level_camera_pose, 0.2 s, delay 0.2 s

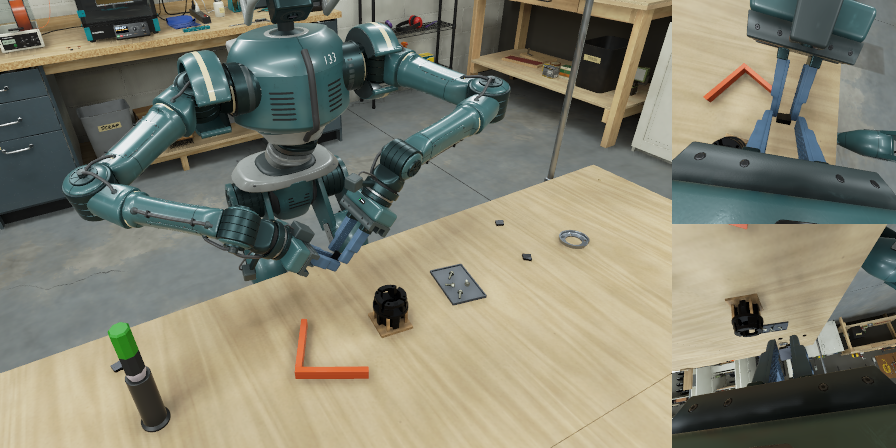R -40 585 742, 68 64 35, -46 0 89, 18. L -18 571 754, -57 77 -29, -46 -1 89, 32. Base. Camera 721, -3 56 83, 100 5 0
R490646435568564535454500589018 L495643438443577471454499589032 B500500500

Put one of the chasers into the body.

R490646435568564535454500589009 L495643438443577471454499589009
